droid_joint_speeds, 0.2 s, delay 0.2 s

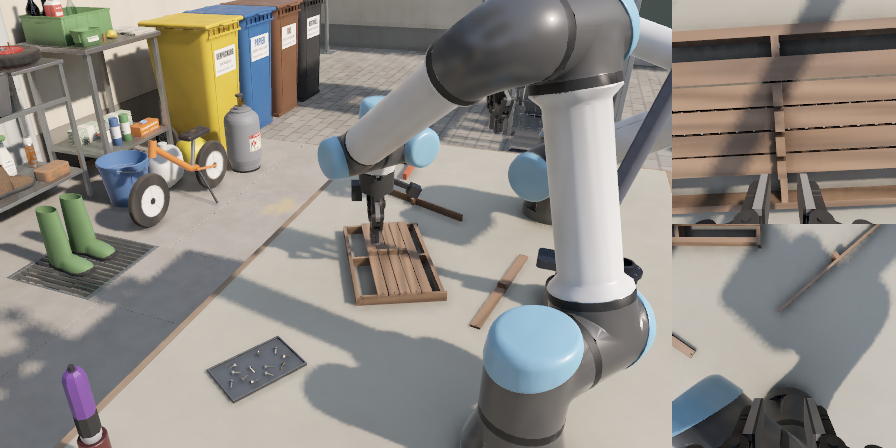R joints -18 -56 131 75 90 -45, 220 -331 1023, -1 0 -100, 45 -89 0, 30. L joints 36 18 110 129 90 59, 417 -6 849, 1 0 -100, -39 92 -1, 20. Camera 72 1046 1454, 34 -82 -47, -93 -38 -2

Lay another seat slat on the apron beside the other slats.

[0.00, 0.00, 0.00, 0.00, 0.00, 0.00, 0.65, 0.05, -0.12, 0.09, -0.01, 0.00, -0.62, 0.77]
